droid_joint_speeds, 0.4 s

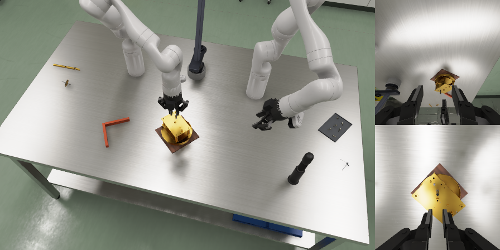R joints 12 39 -51 93 33 64 112, 399 -7 174, -1 1 -100, -7 100 1, 18. L joints -24 22 1 99 -26 81 -48, 415 350 256, -11 -52 -85, 99 -15 -3, 50. Camera 1139 258 1235, -54 -15 -83, -25 97 -1

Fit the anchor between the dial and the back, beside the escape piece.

[0.00, 0.00, 0.00, 0.00, 0.00, 0.00, 0.00, 0.79, -0.14, 0.05, 0.27, -0.22, 0.21, 0.11, -0.29, 0.42]
